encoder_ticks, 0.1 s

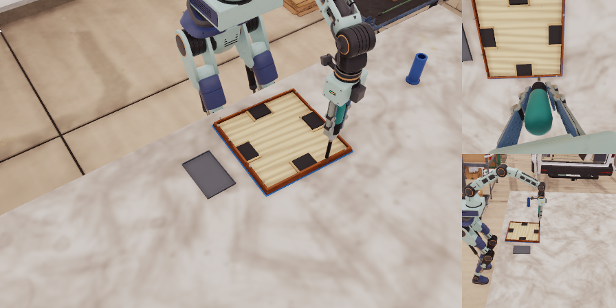R joints 10 51 2 63 -2 66 -18, 657 -99 167, 0 0 -100, -17 99 0, 35. Torso joints 344. Base. Camera 1214 -796 1099, -53 34 -78, 56 83 -1
2158,2629,2066,2765,2030,2799,1848,35,344,0,0,2048

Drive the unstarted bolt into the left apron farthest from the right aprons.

2159,2632,2066,2767,2030,2794,1847,0,344,0,0,2048
